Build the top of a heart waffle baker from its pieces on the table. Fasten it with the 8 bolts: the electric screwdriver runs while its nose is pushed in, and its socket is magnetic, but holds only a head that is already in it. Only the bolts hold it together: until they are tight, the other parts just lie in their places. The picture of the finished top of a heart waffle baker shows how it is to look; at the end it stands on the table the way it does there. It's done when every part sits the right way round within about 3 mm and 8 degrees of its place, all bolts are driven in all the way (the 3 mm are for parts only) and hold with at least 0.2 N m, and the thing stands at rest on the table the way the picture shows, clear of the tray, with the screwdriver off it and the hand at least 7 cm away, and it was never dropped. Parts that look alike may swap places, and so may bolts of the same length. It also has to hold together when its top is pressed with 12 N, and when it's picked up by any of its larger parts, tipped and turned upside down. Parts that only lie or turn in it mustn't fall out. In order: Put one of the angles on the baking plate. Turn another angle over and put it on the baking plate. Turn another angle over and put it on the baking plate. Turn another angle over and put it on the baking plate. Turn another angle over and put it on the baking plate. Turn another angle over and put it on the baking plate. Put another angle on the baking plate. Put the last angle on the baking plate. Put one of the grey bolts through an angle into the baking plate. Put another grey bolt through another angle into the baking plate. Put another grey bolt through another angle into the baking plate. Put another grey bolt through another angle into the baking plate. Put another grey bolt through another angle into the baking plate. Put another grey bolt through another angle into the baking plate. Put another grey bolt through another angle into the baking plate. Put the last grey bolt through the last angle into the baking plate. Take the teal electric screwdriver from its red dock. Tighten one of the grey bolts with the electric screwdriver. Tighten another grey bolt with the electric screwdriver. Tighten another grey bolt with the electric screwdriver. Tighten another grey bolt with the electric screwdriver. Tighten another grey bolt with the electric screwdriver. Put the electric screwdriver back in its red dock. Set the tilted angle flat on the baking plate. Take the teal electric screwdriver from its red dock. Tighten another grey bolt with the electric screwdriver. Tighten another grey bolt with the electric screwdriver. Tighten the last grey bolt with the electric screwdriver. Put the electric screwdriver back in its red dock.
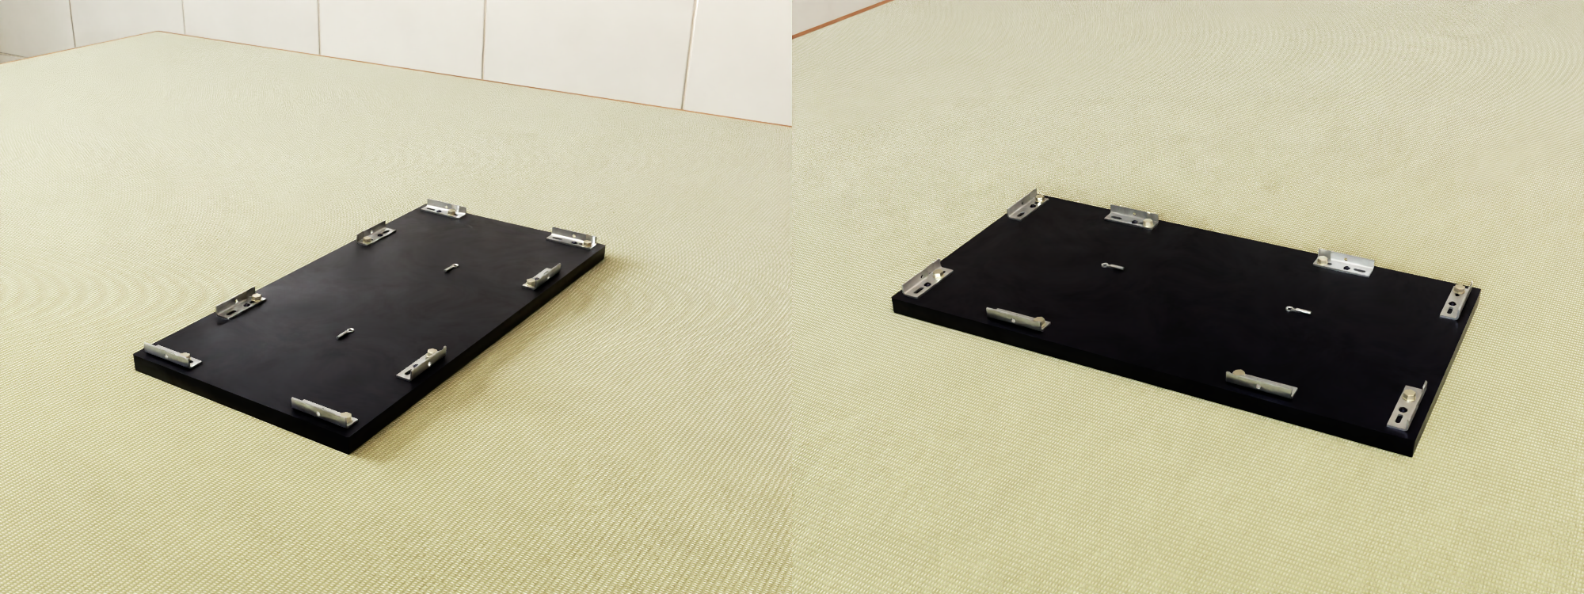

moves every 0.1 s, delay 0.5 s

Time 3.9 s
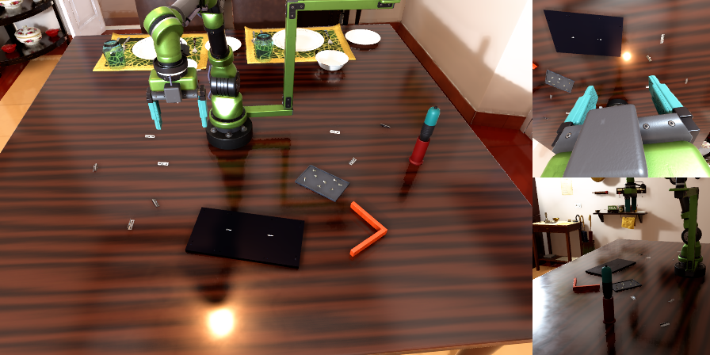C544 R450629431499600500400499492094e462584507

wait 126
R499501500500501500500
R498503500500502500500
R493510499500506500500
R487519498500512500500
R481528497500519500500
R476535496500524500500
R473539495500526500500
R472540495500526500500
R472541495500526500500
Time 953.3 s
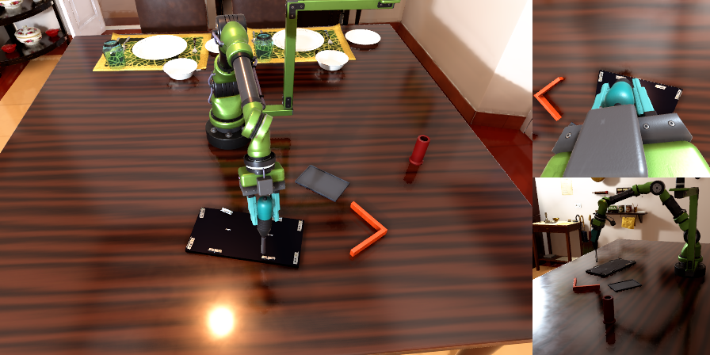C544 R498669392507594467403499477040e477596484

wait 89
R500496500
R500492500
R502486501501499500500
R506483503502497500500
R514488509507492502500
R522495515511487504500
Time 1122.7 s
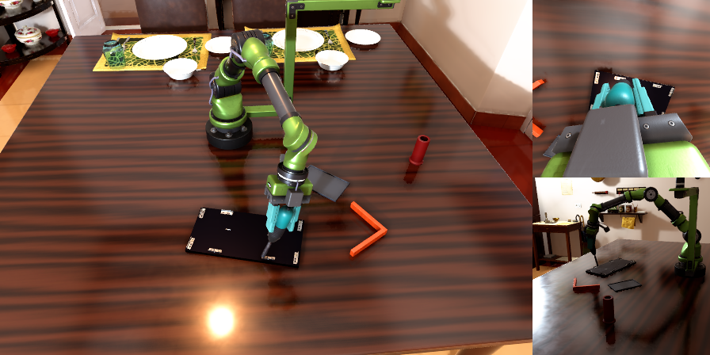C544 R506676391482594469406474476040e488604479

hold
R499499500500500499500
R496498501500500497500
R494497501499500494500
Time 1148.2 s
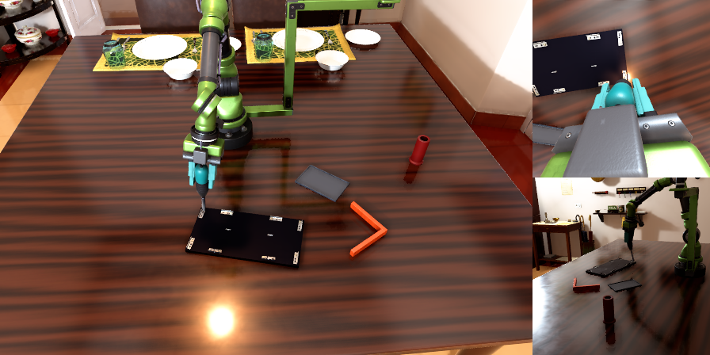C544 R456676428486597480401488513040e466584509

hold
hold
hold
hold
hold
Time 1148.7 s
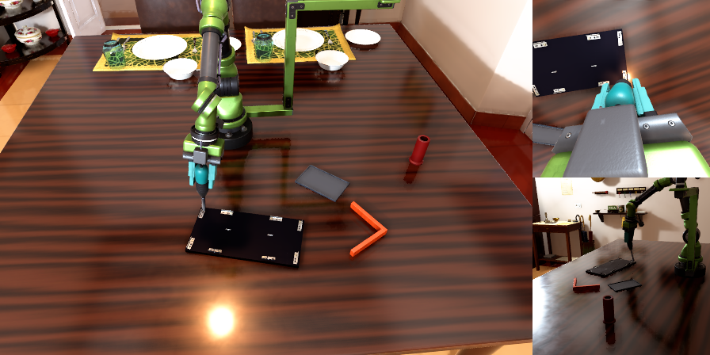C544 R456676428486597480401488513040e466584509

hold
hold
hold
hold
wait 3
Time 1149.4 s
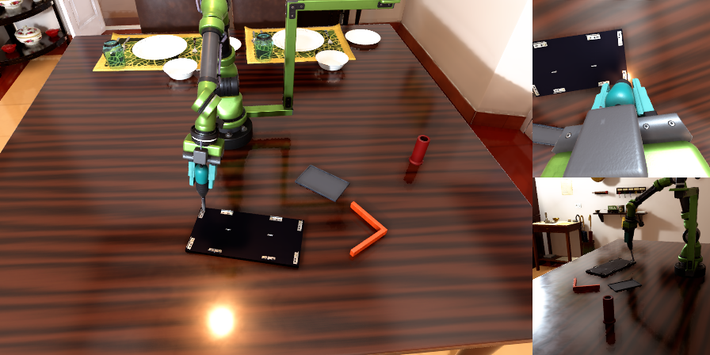C544 R456676428486597480401489513040e466584509

hold
R500500498499500500500
R500500497501500501500
R501501496502500501500
R501501495503500501500
R501502495504500501500
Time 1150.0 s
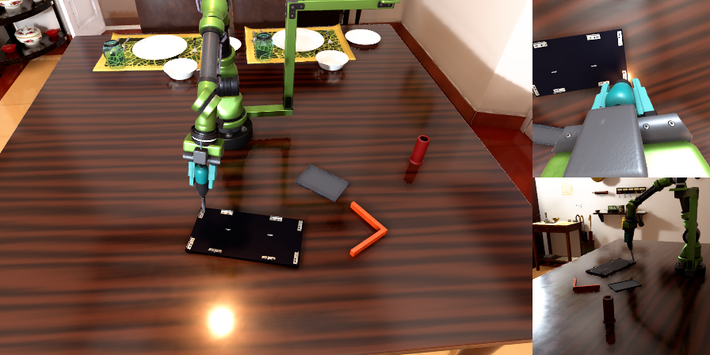C544 R456676428486597480401489513040e466584509

R501502495504500501500
R501502496504500501500
R501502497504500501500
R500502497503500501500
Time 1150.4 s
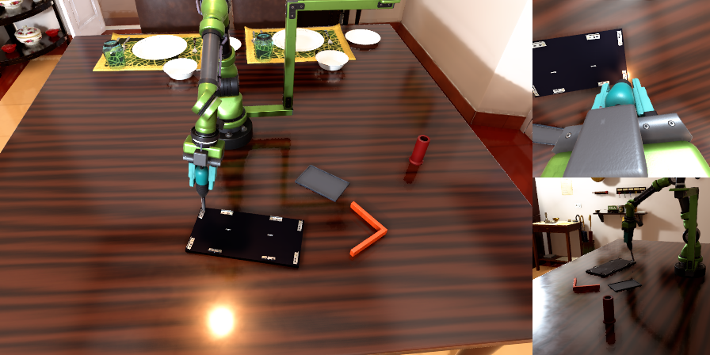C544 R456676428485597483402487512040e467584507

R500502499502500500500
R500501500502500500500
R500501500
hold
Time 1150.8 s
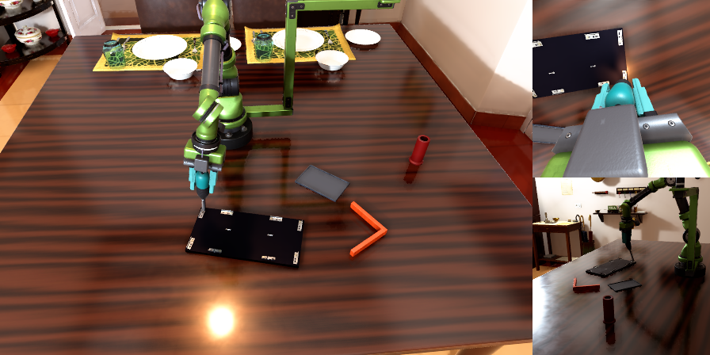C544 R457677425484598489402485512040e468586501

R500500500
hold
hold
hold
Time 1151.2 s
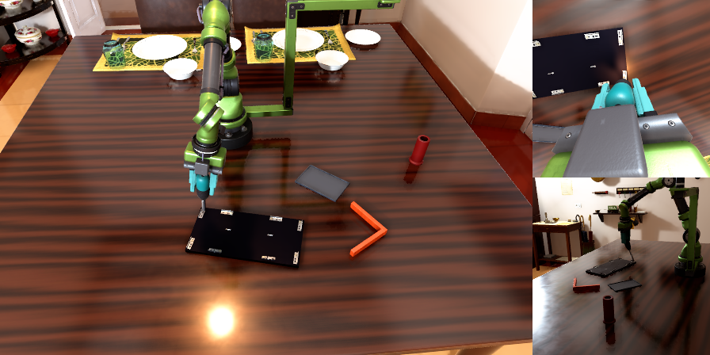C544 R457677424483598492402484511040e468587499

hold
hold
hold
hold
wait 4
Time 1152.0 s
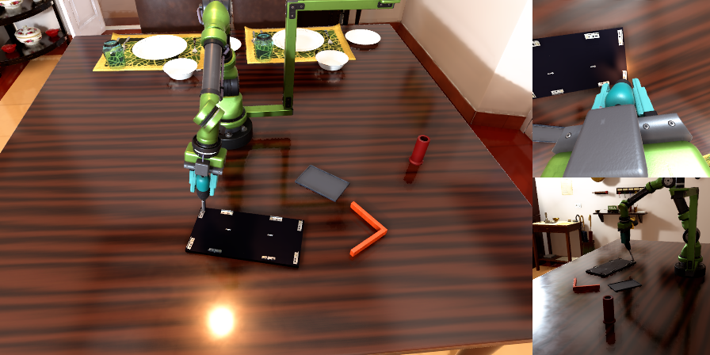C544 R457677424483598493402484511040e468587498

hold
hold
hold
hold
hold
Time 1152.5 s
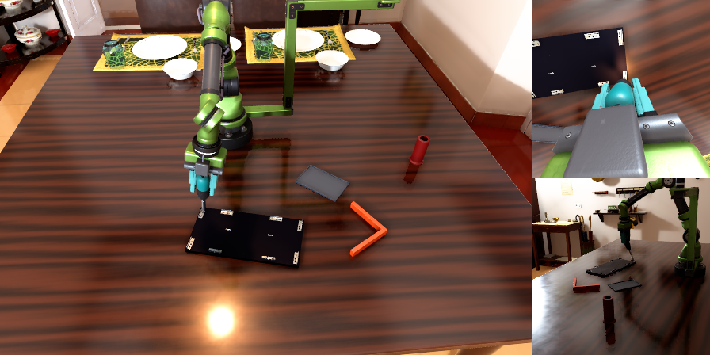C544 R457677424483598493402484511040e468587498

hold
hold
hold
hold
hold
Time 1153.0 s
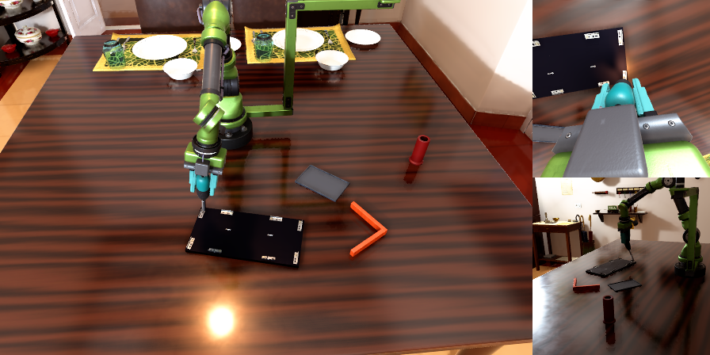C544 R457677424483598493402484511040e468587498

R500500501500500500500
R499499502
R499499503499500499500
R497498505496500498500
R497498508494500498500
